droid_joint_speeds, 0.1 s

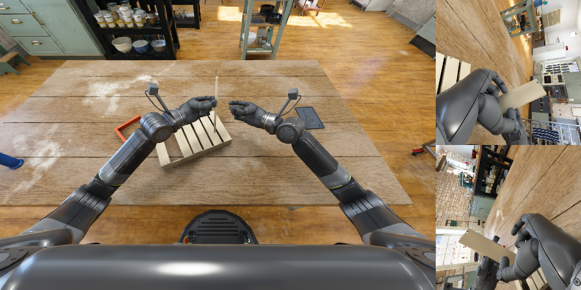R joints 29 37 -34 113 66 -29 99, 499 -35 958, 9 99 15, 88 -1 -47, 30, tips 16 16 107, 16 78 107, 6 43 74, -10 40 66, -22 39 60. L joints 31 31 -36 116 42 -35 120, 505 2 978, 18 -98 13, -88 -9 47, 20, tips 17 -23 107, 17 -70 108, 6 -46 63, -10 -43 56, -22 -42 51. Torso joints 248. Base. Head 0 53. Camera 104 0 1322, 53 0 -85, 0 -100 0

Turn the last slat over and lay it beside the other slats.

[0.00, 0.00, 0.00, 0.00, 0.00, 0.00, 0.00, 0.69, 0.000, 0.000, 0.000, 0.000, 0.000, 0.000, 0.000, 0.000, 0.000, 0.000, 0.000, 0.000, 0.000, 0.000, 0.000, 0.38, 0.42, -0.34, -0.09, 0.69, 0.20, -0.66, 0.95, 0.000, 0.000, 0.000, 0.009, 0.009, -0.004, 0.000, 0.000, 0.000, 0.000, 0.000, 0.000, 0.000, 0.000, 0.000, 0.000, 0.000, 0.000, 0.00, 0.00, 0.00]
